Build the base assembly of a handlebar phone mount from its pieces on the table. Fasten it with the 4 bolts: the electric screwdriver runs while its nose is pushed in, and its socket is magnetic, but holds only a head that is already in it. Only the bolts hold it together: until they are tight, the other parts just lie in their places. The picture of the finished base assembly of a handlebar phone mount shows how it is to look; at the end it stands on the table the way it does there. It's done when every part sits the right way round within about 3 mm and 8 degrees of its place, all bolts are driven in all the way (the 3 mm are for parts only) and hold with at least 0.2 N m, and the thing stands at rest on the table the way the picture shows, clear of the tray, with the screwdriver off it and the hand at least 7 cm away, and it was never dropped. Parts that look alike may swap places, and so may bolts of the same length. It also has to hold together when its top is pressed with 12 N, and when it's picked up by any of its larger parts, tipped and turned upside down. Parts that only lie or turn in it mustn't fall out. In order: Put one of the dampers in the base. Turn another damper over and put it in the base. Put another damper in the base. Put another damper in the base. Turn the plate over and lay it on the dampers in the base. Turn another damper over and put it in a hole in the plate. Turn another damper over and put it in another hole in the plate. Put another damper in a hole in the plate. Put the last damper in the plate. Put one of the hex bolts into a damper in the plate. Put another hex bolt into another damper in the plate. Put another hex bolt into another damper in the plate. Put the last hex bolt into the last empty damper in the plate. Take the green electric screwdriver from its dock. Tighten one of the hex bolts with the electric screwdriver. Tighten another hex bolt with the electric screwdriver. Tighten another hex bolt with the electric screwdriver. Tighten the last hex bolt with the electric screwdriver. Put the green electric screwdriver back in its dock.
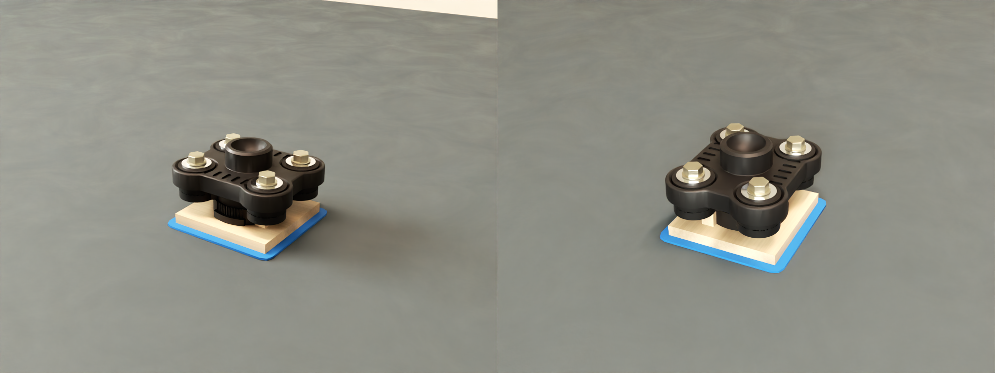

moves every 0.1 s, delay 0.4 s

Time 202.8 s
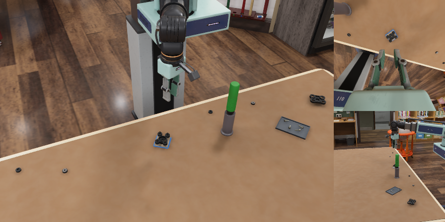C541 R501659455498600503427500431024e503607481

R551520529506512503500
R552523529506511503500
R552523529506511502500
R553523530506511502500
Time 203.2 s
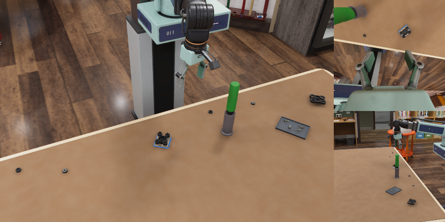C541 R517656467494599508419500441075e519605489

R554522532507511502500
R553522534508511503500
R551522535509511503500
R551522532510511503500
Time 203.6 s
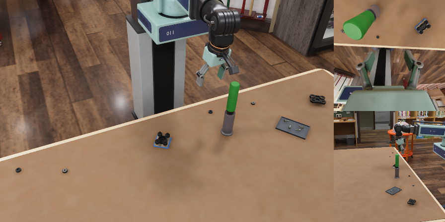C541 R535664477491598516412499453076e534611495

R552523527511511502500
R555523523512511502500
R557523521513511502500
R559522518514511502500
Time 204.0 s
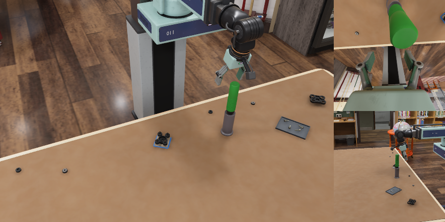C541 R554671489490596525406499465076e550618499

R560521514514511502500
R560520511515511502500
R560519510516510501500
R560520508516510501500
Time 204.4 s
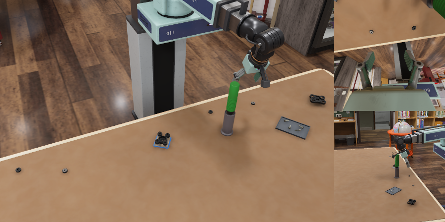C541 R572680498490592539403499477076e565627499

R560521507516510500500
R560522506517511500500
R560522506517511499500
R561522505517510499500
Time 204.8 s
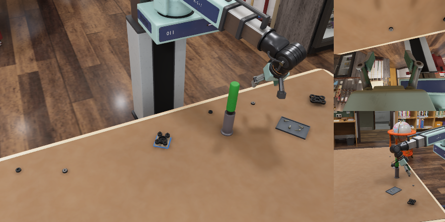C541 R593687502493583555401499490076e583637492

R561522505517510499500
R561521506517510498500
R561521506517511497500
R559520506516511497500
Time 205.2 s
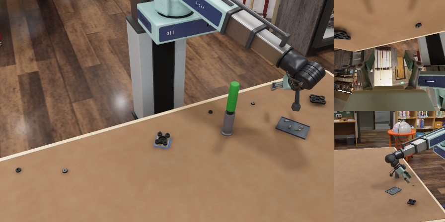C541 R613695505500571570400498502076e599650485

R557520505515510497500
R546516504512508497500
R533512502509506497500
R519507501505504498500
